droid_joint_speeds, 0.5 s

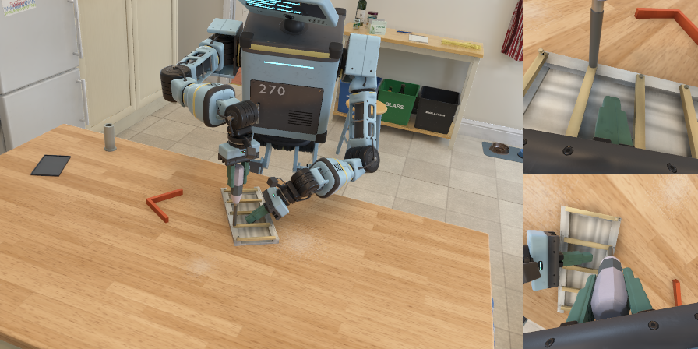R joints 106 18 -85 74 83 -92 13, 572 -86 941, 0 0 -100, 69 -73 0, 33. L joints 50 12 -43 85 56 -53 142, 521 -45 779, 27 -74 -61, -94 -34 0, 0. Torso joints 441. Base. Camera 1815 101 1665, -87 -8 -48, -14 99 8

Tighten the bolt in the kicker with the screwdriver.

[0.00, 0.00, 0.00, 0.00, 0.00, 0.00, 0.00, 1.00, 0.00, 0.00, 0.00, 0.00, 0.00, 0.00, 0.00, 1.00, 0.000, 0.000, 0.000, 0.000]
